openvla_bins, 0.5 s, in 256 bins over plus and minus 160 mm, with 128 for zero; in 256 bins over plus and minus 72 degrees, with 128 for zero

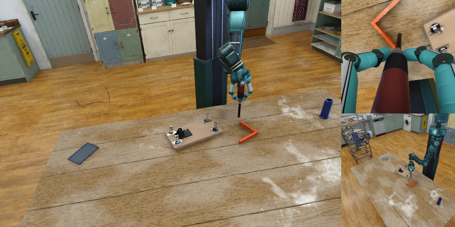R 352 -84 1174, 15 83 54, -78 -24 58, 23, tips 0 -21 152, 16 9 150, -18 10 151. Base. Camera 870, -11 -82 -56

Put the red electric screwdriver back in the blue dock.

218 108 130 127 119 122 15 128 128 128 128 128 128 128 128 128 128 128 128
